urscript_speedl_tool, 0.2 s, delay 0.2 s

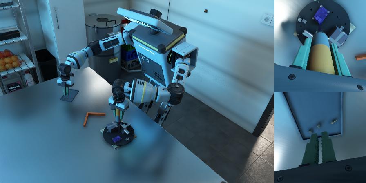R -495 1065 1356, -3 98 -21, 99 0 -12, 8. L -65 912 970, 0 100 0, -86 0 51, 34. Base. Camera 1113, 3 60 80, 100 -5 0

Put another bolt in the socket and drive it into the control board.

speedl(in_tool([0.000, 0.000, 0.000, 0.00, 0.00, 0.00]), a=5) # right
rq_move(234) # right
speedl(in_tool([0.000, 0.003, 0.019, 0.00, 0.00, 0.00]), a=5) # left
rq_move(255) # left
set_base([0.000, 0.000, 0.00])
